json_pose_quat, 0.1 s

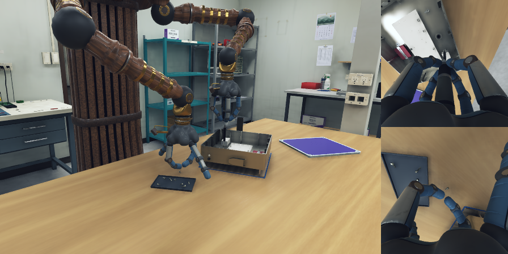R 531 -41 786, 0 0 -100, 9 100 0, 6, tips 0 -13 163, 146 0 157, 0 13 163, -146 0 158. L 502 271 937, 0 1 -100, -71 -71 -1, 22, tips 0 20 178, 20 -2 177, -4 -22 177, -22 3 178. Base. Camera 1220 -706 1198, -67 70 -25, 72 70 1
{"right": {"position": [0.531, -0.041, 0.786], "rotation": [0.001, -0.046, -0.999, 0.001], "gripper": 0.006, "thumb": [0.000, -0.013, 0.163], "index": [0.146, 0.000, 0.157], "middle": [0.000, 0.013, 0.163], "ring": [-0.146, 0.000, 0.158]}, "left": {"position": [0.502, 0.271, 0.937], "rotation": [0.003, -0.924, 0.383, 0.001], "gripper": 0.022, "thumb": [0.000, 0.020, 0.178], "index": [0.020, -0.002, 0.177], "middle": [-0.004, -0.022, 0.177], "ring": [-0.022, 0.003, 0.178]}, "base": [0.000, 0.000, 0.000]}

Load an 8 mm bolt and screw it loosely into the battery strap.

{"right": {"position": [0.526, -0.040, 0.775], "rotation": [0.001, -0.059, -0.998, 0.002], "thumb": [0.000, -0.012, 0.163], "ring": [-0.146, 0.000, 0.157]}, "left": {"gripper": 0.007, "thumb": [0.000, -0.004, 0.162], "index": [-0.013, -0.002, 0.153], "middle": [-0.001, 0.010, 0.155], "ring": [0.012, 0.001, 0.155]}}
